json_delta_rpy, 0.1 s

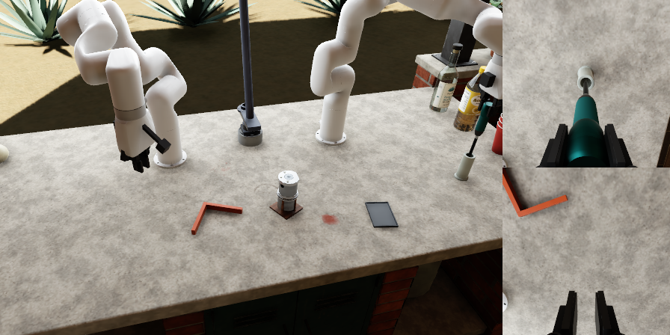R 431 -411 270, 0 0 -100, 72 -69 0, 17. L 415 691 290, 1 2 -100, 100 2 1, 34. Camera 1367 -335 930, -77 19 -61, 24 97 0

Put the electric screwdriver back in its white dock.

{"left": {"position": {"x": -0.3, "y": 0.3, "z": -8.8}, "grip": 0.00}}
